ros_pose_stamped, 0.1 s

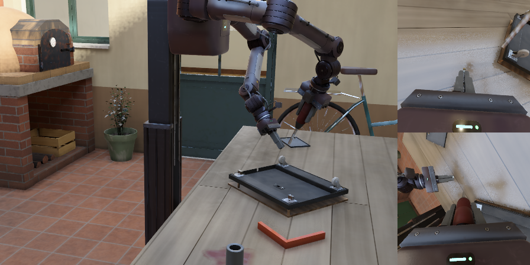R 443 -11 982, -35 30 -89, 76 -46 -46, 35. L 353 130 818, 60 -33 -73, -33 -93 15, 2. Base. Camera 518 -1747 1367, -26 93 -26, 96 27 1
right_pose: {position: {x: 0.4427, y: -0.0111, z: 0.9819}, orientation: {x: -0.849, y: -0.471, z: 0.082, w: 0.223}}
right_gripper: {position: 0.0355}
left_pose: {position: {x: 0.3527, y: 0.1302, z: 0.8178}, orientation: {x: 0.920, y: -0.132, z: 0.344, w: 0.129}}
left_gripper: {position: 0.0016}
base: {forward: 0.0000, left: 0.0000, turn_left: 0.000}

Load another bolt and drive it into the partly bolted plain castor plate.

right_pose: {position: {x: 0.4286, y: 0.0095, z: 0.9739}, orientation: {x: -0.845, y: -0.469, z: 0.089, w: 0.241}}
right_gripper: {position: 0.0004}
left_pose: {position: {x: 0.3474, y: 0.0956, z: 0.8188}, orientation: {x: 0.884, y: -0.263, z: 0.361, w: 0.139}}
left_gripper: {position: 0.0000}
